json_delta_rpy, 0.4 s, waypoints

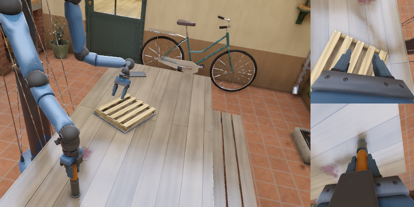R 582 -430 152, 1 1 -100, 0 -100 -1, 30. L 418 211 177, 0 -57 -82, -100 0 0, 60. Base. Camera 1154 -1040 1065, -29 79 -54, 90 41 12

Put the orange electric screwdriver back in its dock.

{"right": {"position": {"x": -0.6, "y": -0.2, "z": -0.3}, "rotation": {"roll": -0.2, "pitch": 0.3, "yaw": 0.0}, "grip": 0.64}, "left": {"position": {"x": -0.1, "y": -0.2, "z": 0.1}}, "base": {"forward": 0.0, "left": -0.1, "turn_left": 0.0}}
